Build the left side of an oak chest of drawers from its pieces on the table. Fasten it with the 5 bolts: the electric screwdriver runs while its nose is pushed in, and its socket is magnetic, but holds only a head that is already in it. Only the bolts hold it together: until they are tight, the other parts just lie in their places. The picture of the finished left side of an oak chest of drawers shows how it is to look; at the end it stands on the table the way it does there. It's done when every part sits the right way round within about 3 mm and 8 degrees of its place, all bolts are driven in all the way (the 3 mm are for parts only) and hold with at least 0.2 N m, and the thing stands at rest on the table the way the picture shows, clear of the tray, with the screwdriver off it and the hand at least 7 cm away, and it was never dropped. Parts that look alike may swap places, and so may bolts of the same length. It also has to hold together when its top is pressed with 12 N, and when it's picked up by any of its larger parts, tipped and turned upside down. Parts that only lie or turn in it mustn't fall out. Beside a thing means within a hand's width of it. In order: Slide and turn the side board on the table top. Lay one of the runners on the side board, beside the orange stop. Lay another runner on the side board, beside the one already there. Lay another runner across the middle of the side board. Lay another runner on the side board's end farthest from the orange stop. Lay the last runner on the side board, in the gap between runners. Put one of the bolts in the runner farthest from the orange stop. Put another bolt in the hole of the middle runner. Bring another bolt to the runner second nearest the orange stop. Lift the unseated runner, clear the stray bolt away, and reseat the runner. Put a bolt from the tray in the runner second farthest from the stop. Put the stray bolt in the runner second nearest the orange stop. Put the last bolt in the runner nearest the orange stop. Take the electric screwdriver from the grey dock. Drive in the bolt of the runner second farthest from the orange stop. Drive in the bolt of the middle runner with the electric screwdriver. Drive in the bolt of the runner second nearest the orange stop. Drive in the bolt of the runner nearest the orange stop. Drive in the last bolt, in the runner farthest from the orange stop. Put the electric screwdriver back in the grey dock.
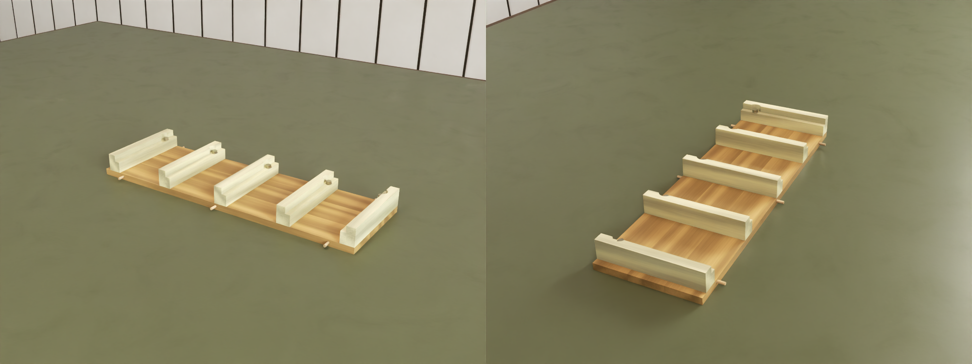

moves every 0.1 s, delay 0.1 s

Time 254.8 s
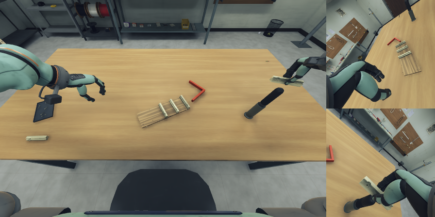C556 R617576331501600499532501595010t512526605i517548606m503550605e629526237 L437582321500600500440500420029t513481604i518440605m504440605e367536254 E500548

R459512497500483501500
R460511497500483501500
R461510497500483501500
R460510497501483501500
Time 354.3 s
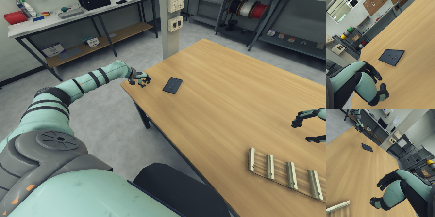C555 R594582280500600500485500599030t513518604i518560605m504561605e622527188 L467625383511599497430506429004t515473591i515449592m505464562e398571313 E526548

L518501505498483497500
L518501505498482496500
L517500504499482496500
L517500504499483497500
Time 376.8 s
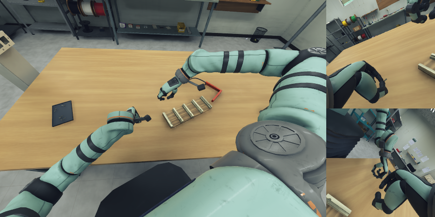C555 R509601333487599502408489463004t515527591i515552592m505536562e599541315 L480622318533594510538496408000t516466590i516456591m506463555e420605248 E472548

R498505497501492501500 L537495495500510499500
R498505497501492500500 L536496494501510500500e516495513
R498505497501492500500 L536497493501510500500
R498505497501492501500 L535497493500510499500
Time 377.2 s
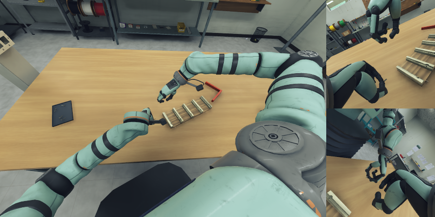C555 R508604332486599501413488452004t515527591i515552592m505536562e597544316 L497621316534594504524496403000t515466590i516456591m506463555e427604253 E472548

R499505497501492501500 L535497494500510499500
R498505497501492501500 L536497494500509500500e516487516
R498505498501492501500 L534496495501510500500e510478522
R498505497500492501500 L528496495502510502500e506476522
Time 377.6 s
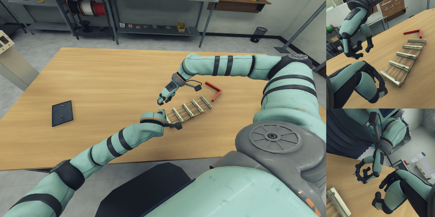C555 R508607331484599501420488441004t515527591i515552592m505536562e595547318 L513621313534594499509495401000t515466590i516456591m506463555e436600258 E472548

R498505497500493501500 L523497496502510503500e506476520
R498506497501493501500 L517497498503511505500e505475518
R499505497501493500500 L512497499505511507500e503474517
R499505497501493500500 L507499500507511508500e501474517
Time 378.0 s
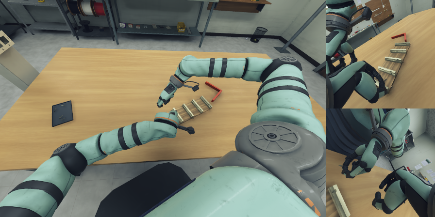C555 R507611330482598499429487431004t515527591i515552592m505536562e592551320 L524621311527596498491500400000t515466590i516456591m506463555e439587269 E472548

R499505497501493501500 L503500501508512510500e500472516
R499505498501493501500 L501499502508512511500e501467516
R498505498501494501500 L500499502509512511500e503464515
R498505497501494501500 L499500501509512511500e504471511
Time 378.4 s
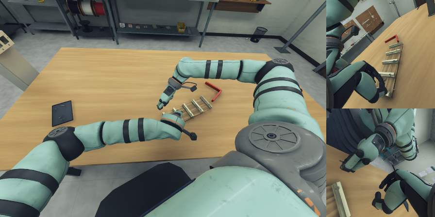C555 R507613330481598498436487424004t515527591i515552592m505536562e591553321 L526621312514599505475509404000t515466590i516456591m506463555e440577274 E472548

R499505497501493501500 L499500501508511511500
R498506497501493500500 L499500501508511511500
R498506498501494500500 L499500501509512511500
R497505498501494501500e492504504 L499500501509512511500e503497501
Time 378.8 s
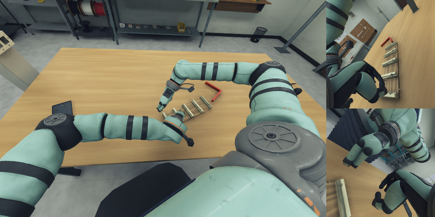C555 R506617329481598497444487418004t515527591i515552592m505536562e588556322 L525622314499598518456516412000t515466590i516456591m506463555e442568278 E472548

R498505498501493501500 L499500501508511511500
R498505498501493501500 L499501501508511511500
R498506498501494501500 L499501501509512511500e501503499
R499506497501494501500 L499501500509512511500e500508498
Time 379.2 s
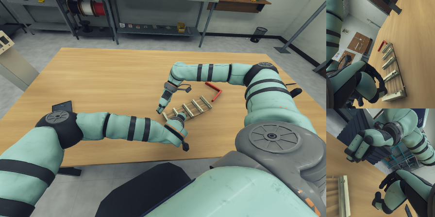C555 R505620329479598496453487413004t515527591i515552592m505536562e585558324 L524623316487594532438518424000t515466590i516456591m506463555e443566278 E472548

R499505497501493500500 L498501500509511511500e499510497
R499505498501493500500 L499501501509511511500e498514495
R498505497501493501500 L499501501509512511500e498512496
R499506497500494501500 L499502501509512511500e498509497
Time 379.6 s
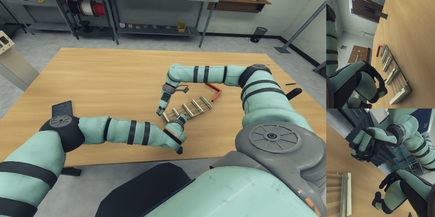C555 R505623328479598495463487408004t515527591i515552592m505536562e582561325 L524624317479585548423516439000t515466590i516456591m506463555e443571277 E472548

R499506497500494501500 L499502501509511511500e498511496
R498505497501493501500 L499502501509511511500e497513495
R498505497501493500500 L498502501509512511500e495513494
R498505497501493500500 L497501501509512511500e494513494
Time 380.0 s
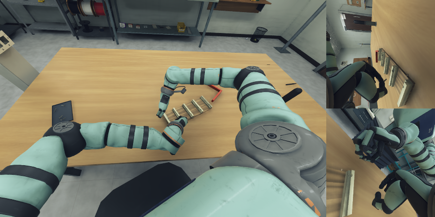C555 R504626327478597493474487404004t515527591i515552592m505536562e579564326 L523625319476571566410508458000t515466590i516456591m506463555e441577274 E472548

R498505497501494501500 L497501501509511511500e495512494
R499505497501494501500 L498502501509511511500e495512494
R499505497501493501500 L498501501509512511500e494511494
R499506498501493501500 L498501501509512511500t501498498e494508495
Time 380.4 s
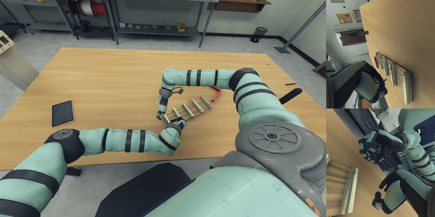C555 R503629327477597492483488402004t515527591i515552592m505536562e577565326 L523625320477559578404498473000t515466590i516456591m506463555e439581272 E472548

R498506498501494500500 L497502502509511511500
R498505497501494500500 L497502502508510510500
R499504498501495501500 L498501501507509509500
R500503499501496501500 L499500500506508507500
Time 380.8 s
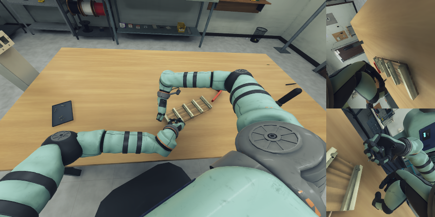C555 R503632326477597491493489401004t515527591i515552592m505536562e574567327 L522626322483544588402484489000t515466590i516456591m506463555e437581272 E472548

R500502498500497500500 L499500499504506506500t500497499
R499501498500498500500 L499499499502504504500
R499499498501498500500 L499498500501502502500
hold
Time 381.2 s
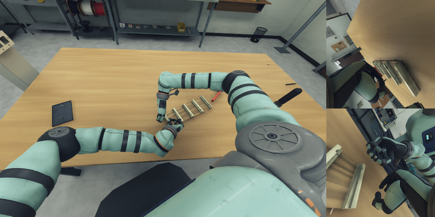C555 R503634326477597490498489401004t515527591i515552592m505536562e572569327 L522627322488537592403476497000t515466590i516456591m506463555e437578273 E472548

R500498499500500500500
hold
L500499498501500500500
hold
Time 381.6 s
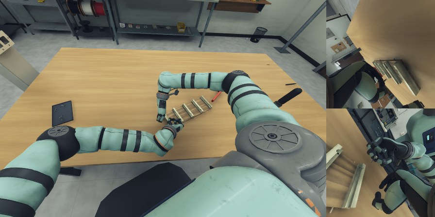C555 R503634326477597490499489401004t515527591i515552592m505536562e572569327 L522627322488536592403475497000t515466590i516456591m506463555e437578273 E472548

hold
hold
hold
hold
hold
L500498499
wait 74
L499500499
L499503499
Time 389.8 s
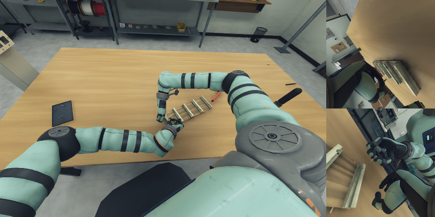C555 R503634326477597490499489401004t515527591i515552592m505536562e572569327 L522627322488535593403475497000t515466590i516456591m506463555e437578273 E472548

L499507499501500499500
L499511499
L499512499501501500500
L499512499502501500500e501513493
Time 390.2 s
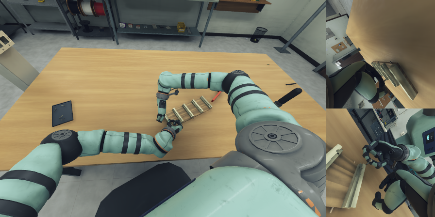C555 R503634326477597490499489401004t515527591i515552592m505536562e572569327 L521632322489534593403476497000t515466590i516456591m506463555e437582272 E472548

L499509499
L499506498e499512493
L499503498
L499501499
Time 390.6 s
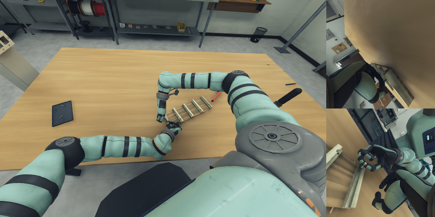C555 R503634326477597490499489401004t515527591i515552592m505536562e572569327 L521636322489533594403476497000t515466590i516456591m506463555e437586269 E472548

hold
L500499498
hold
hold
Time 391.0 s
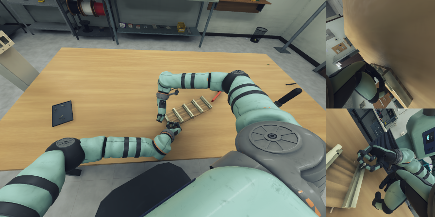C555 R503634326477597490499489401004t515527591i515552592m505536562e572569327 L521636322489533594403476497000t515466590i516456591m506463555e437587269 E472548

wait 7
Lt500499499
L500500499t500499500e500506496
Li500502499m500500501
L500500499e500508495
L500500499
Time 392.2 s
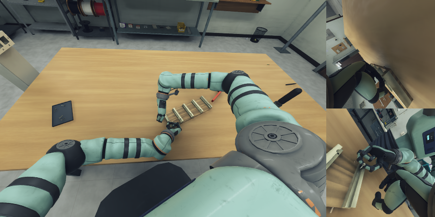C555 R503634326477597490499489401004t515527591i515552592m505536562e572569327 L521636322489533594403476497000t515466590i516456591m506463555e437590267 E472548

Lm500500501
L500499499
Lm500500501
Lt500498499m500500501
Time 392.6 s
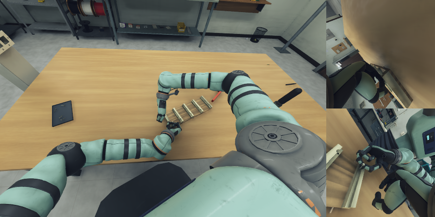C555 R503634326477597490499489401004t515527591i515552592m505536563e572569327 L521637323489533594403476497000t515466590i516457591m506463556e437590266 E472548

hold
hold
hold
Li500501500
